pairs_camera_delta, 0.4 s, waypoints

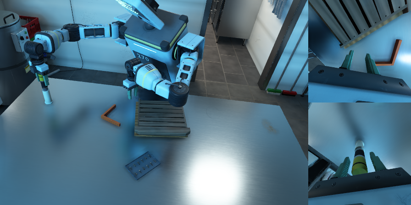R -646 -124 1327, -7 78 62, 81 41 -42, 60. L -128 -41 1365, -8 78 63, -68 42 -60, 36. Base. Camera 937, 7 -78 -63

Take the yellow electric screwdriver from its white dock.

R: position x=+0 y=+5 z=+4 rotation rx=-0.1 ry=+0.0 rz=+0.0 | base forward=+0 left=+0 turn_left=+0.0
